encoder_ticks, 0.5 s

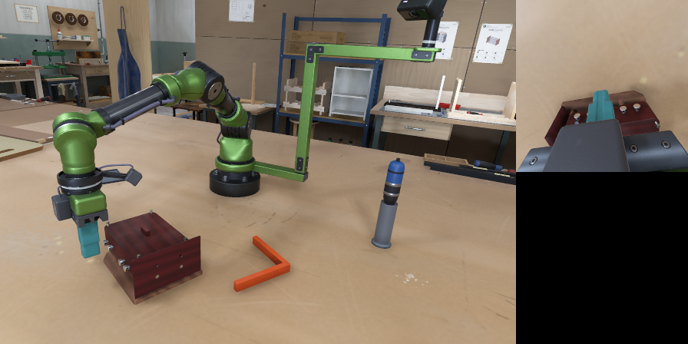R joints -15 57 -31 56 1 87 -13, 566 10 81, 0 0 -100, -39 -92 0, 0. Camera 928 512 450, -85 -39 -35, -44 90 5
1876,2693,1699,2689,2064,3035,1896,0

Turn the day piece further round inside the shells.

1872,2652,1698,2774,2076,2985,1885,0
